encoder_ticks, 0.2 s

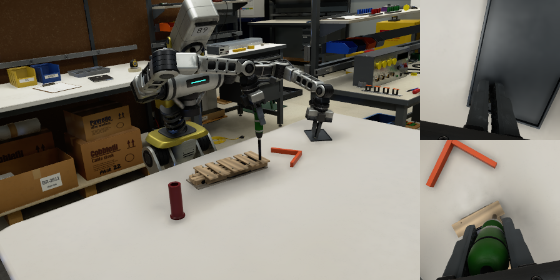R joints 117 14 -106 98 -68 64 13, 417 47 960, 11 24 -96, 91 -42 0, 31. L joints 55 80 -68 92 93 -83 -31, 365 454 779, -11 -14 -98, 63 76 -18, 6. Torso joints 326. Base. Camera 1396 -961 1398, -74 58 -34, 63 77 -7
3381,2209,842,3158,1274,2775,2197,31,2676,2964,1272,3089,3105,1108,1694,6,326,0,0,2048

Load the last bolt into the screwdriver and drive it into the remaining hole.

3376,2209,836,3162,1267,2766,2199,21,2677,2963,1272,3088,3104,1106,1694,0,326,0,0,2048
